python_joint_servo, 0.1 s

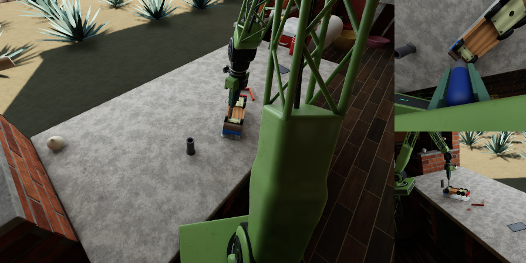R joints 7 23 124 -2 34 -43, 647 -77 217, -3 -2 -100, 61 -79 -1, 32. Torso joints 580. Base. Head -8 48. Camera 18 184 739, 66 -9 -74, -14 -99 0
arm.servo_j([0.123, 0.394, 2.173, -0.035, 0.596, -0.748])
arm.gripper.move(0.032)
torso.move(0.580)
base.move(0.000, 0.000, 0.000)
head.move(-0.138, 0.838)

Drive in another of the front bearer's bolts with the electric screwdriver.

arm.servo_j([0.123, 0.396, 2.175, -0.035, 0.593, -0.748])
arm.gripper.move(0.000)
head.move(-0.136, 0.838)
